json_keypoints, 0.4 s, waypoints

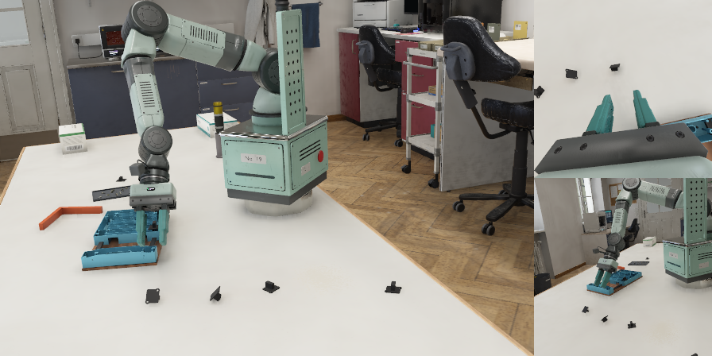R 40 503 849, -29 55 -78, 88 47 0, 37. Camera -783 1411 1347, 48 -83 -30, -87 -48 -6
{"arm": {"points": [75.1, 436.4, 942.5, 14.8, 489.4, 848.9, 64.9, 515.8, 848.8]}}

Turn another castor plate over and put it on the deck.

{"arm": {"points": [29.1, 479.6, 893.7, -37.6, 552.5, 820.0, 13.3, 577.2, 820.0]}}
